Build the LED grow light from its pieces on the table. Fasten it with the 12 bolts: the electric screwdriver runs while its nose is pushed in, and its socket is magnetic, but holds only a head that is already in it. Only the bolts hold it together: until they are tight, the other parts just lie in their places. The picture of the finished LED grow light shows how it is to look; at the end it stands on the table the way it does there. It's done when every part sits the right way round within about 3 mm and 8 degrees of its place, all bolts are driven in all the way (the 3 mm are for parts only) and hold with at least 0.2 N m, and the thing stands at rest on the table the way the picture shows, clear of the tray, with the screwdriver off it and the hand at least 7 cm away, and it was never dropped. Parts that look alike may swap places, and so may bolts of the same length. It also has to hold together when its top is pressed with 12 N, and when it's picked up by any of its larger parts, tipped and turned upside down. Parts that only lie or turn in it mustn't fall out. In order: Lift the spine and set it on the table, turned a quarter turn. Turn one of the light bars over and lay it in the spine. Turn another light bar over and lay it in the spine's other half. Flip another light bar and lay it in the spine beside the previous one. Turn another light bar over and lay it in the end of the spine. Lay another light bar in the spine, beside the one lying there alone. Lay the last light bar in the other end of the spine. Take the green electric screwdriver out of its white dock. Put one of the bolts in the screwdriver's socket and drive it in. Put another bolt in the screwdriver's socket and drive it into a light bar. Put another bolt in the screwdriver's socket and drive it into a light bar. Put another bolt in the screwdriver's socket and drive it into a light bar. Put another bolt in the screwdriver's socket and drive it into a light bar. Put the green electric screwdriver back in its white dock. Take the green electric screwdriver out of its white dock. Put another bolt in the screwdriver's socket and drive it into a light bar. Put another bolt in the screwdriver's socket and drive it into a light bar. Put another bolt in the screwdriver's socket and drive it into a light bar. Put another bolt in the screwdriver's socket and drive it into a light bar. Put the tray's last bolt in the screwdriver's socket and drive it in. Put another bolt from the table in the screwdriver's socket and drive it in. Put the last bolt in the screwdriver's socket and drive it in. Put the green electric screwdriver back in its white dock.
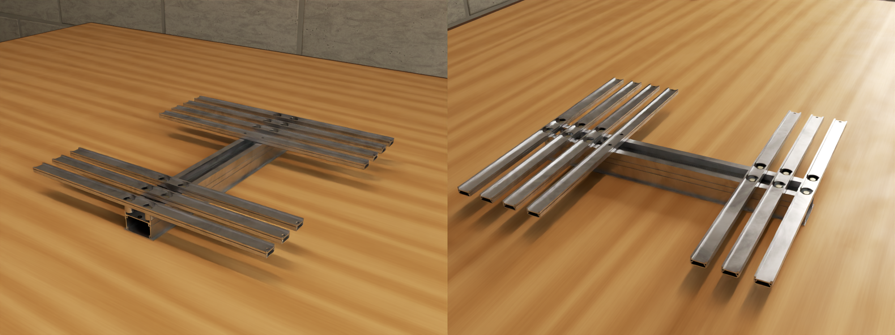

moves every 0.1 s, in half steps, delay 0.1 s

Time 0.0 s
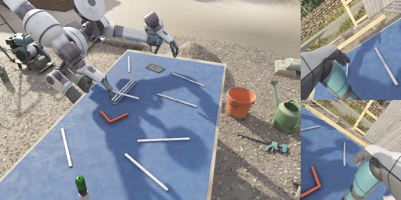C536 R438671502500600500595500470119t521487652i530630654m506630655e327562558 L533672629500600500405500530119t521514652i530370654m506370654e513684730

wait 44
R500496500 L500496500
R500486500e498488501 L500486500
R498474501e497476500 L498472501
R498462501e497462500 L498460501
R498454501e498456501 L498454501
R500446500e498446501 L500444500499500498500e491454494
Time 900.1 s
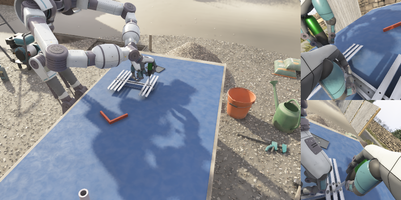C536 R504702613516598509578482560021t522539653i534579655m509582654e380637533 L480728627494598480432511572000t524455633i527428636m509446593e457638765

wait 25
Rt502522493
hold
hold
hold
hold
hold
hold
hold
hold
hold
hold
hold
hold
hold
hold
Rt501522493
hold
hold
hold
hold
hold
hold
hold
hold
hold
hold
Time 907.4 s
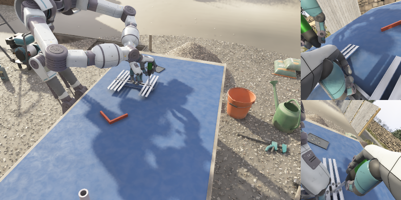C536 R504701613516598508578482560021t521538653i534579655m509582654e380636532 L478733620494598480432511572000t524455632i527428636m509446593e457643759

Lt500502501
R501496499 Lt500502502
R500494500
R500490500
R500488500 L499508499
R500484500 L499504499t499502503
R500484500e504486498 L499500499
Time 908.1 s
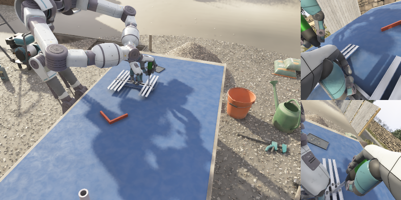C536 R504700613516598508578482560021t521538653i534578655m509582654e380635532 L479732620494598480432511572000t524455632i527428636m509446593e457643759

R503478500 L500496500
R503470500 L499492501e504488501
R499462501500498500500 L499490504
R496448502 L500486506t501500499
R493434507499494499500 L503478508
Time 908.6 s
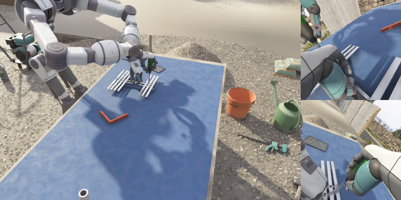C536 R504693613516598508577482561021t521538653i534578655m509582654e380631531 L478731621494598480432511572000t523457635i527428636m509446593e458640760

R490428513499490499500e503464494 L505470515500498500500t501499499
R485422519499486499500 L510468527503492500500t500499499
R481416523499482499500 L515470539503486500500
R475414529497480500500 L519478552503474503500
R477412530497478500500e508464497 L525486563503464503500t500501500i500499500e485506544
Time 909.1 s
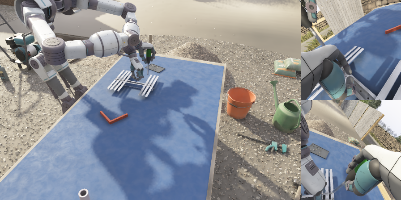C536 R500674617516598509570482569021t521538653i534578655m509582654e381623530 L481724627495598481427510568000t524456633i527428636m509446593e456637767

R478422529499480499500 L531498574506452503500
R482440522499484499500 L536510584506444503500
R488458513499488499500 L540514588507440504500e479518530
R493474507 L543514588509438503500
R497488503 L543514588510438501500e490510513
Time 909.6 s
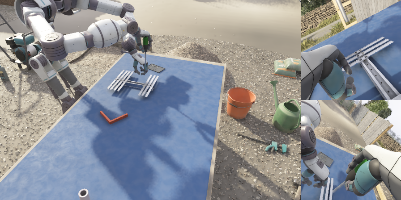C536 R496658622517598509559483579021t521538653i534578655m509582654e382617529 L490724647500599483405505529000t524457634i527427636m509446593e451641776

R499498501 L539520590509438503500
L541516590509438503500e494512506
R500496500500498500500 L543516591509436503500
Rt503522493 L540516591510436504500e497510497
L539516590510438504500
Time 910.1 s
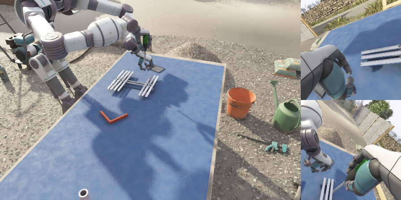C536 R496658623517598509558483579021t521538653i534578655m509582654e382618530 L500728670504599490403502476000t524457634i527427636m509446593e449645779

L543514588510438504500e501508490
L543518588510438504500
L543514585509440503500
L540512580509442503500e504510484
L535512570509450503500
